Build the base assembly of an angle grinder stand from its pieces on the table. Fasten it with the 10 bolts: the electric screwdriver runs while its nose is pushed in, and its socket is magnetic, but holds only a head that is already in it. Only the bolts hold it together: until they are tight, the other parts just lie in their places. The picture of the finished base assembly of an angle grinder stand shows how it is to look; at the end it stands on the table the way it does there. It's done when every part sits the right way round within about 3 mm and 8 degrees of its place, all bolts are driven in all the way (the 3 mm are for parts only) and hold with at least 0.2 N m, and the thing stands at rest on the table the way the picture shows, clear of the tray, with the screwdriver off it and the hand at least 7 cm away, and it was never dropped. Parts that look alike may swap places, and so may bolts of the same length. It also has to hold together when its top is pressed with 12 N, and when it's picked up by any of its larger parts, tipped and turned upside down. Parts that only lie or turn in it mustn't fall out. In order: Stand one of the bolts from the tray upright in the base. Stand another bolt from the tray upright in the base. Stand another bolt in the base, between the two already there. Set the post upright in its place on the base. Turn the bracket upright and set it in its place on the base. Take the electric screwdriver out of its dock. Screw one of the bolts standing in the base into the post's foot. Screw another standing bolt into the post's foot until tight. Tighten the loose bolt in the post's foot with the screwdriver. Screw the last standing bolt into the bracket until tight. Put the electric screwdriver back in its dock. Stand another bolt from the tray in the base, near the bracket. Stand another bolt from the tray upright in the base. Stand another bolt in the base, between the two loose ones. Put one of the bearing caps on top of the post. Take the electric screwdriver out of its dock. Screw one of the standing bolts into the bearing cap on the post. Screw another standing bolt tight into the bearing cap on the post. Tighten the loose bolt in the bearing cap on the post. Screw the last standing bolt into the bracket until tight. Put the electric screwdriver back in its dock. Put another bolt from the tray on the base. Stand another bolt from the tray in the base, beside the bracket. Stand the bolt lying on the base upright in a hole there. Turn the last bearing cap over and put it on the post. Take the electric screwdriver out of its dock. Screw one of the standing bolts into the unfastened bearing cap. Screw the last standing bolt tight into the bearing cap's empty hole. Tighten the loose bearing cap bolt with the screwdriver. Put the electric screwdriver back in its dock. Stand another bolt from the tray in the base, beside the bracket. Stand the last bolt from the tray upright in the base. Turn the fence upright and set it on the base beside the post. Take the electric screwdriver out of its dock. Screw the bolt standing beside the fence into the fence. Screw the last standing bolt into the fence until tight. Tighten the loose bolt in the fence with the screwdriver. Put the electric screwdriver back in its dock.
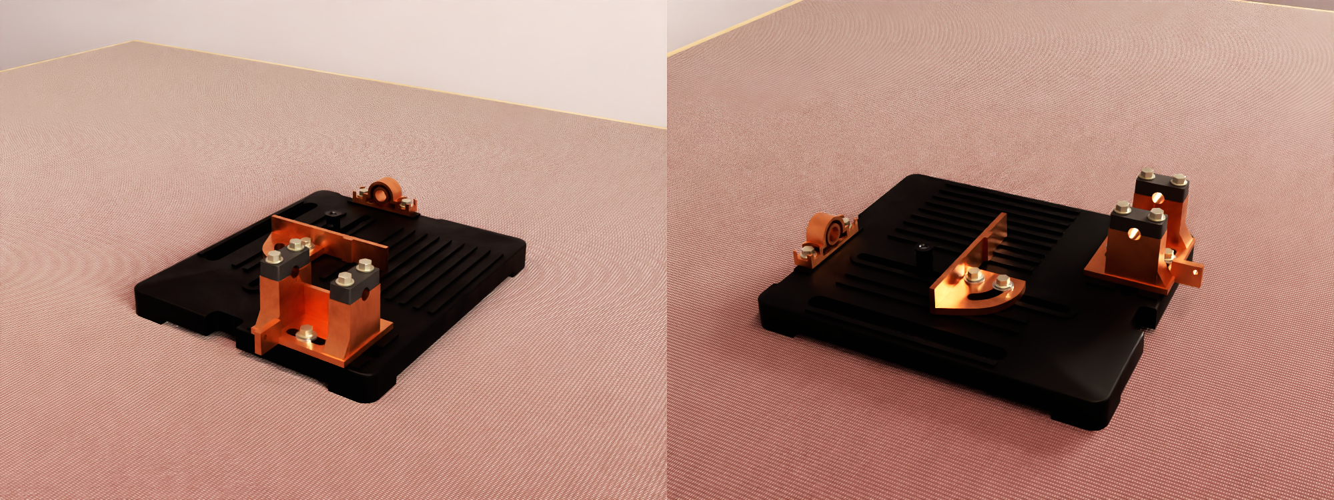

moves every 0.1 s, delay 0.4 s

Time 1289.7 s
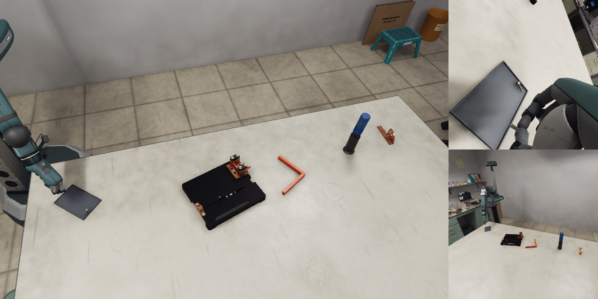C549 R347743412479597487583510446000t518538605i520552608m507545563e299617473

B502500500
Ri501490493 B507500500
B516500500
Ri501490493 B525500500
B534500500
B543500500
B550500499
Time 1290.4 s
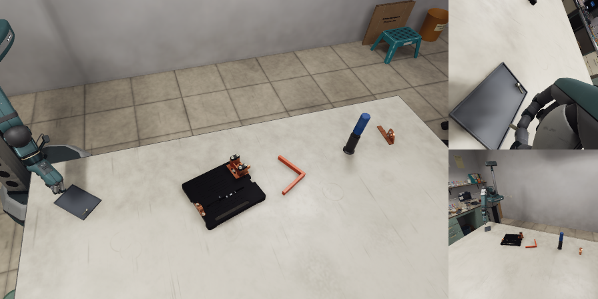C549 R349742412480597487583510446000t518538605i521552608m507545563e302617473

B557500499
R500500499 B562500499
R500500500 B567500500
B570500500
